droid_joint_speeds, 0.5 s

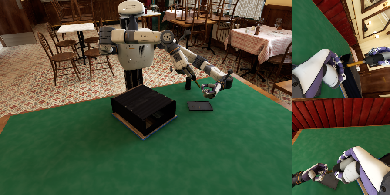R joints 116 2 -103 73 91 -56 108, 613 179 1032, -2 61 -79, 94 -26 -22, 25, tips 15 24 124, 24 62 126, 7 65 125, -11 44 56, -22 41 51. L joints 45 50 -40 64 148 -71 15, 602 263 904, -31 -94 13, -91 34 24, 0, tips 18 -39 106, 20 -51 107, 7 -45 65, -10 -43 57, -22 -42 52. Torso joints 560. Base. Camera 1362 -283 1441, -81 22 -55, 29 96 -4

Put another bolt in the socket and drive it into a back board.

[-0.01, 0.04, 0.00, 0.06, -0.07, 0.09, -0.08, 0.89, 0.000, 0.000, 0.000, 0.000, 0.000, 0.000, 0.000, 0.000, 0.000, 0.000, 0.000, 0.000, 0.000, 0.000, 0.000, 0.04, -0.07, 0.05, -0.05, -0.15, -0.09, 0.11, 1.00, 0.000, 0.000, 0.000, 0.000, 0.000, 0.000, 0.000, 0.000, 0.000, 0.000, 0.000, 0.000, 0.000, 0.000, 0.000, -0.002, 0.000, 0.000, 0.000]
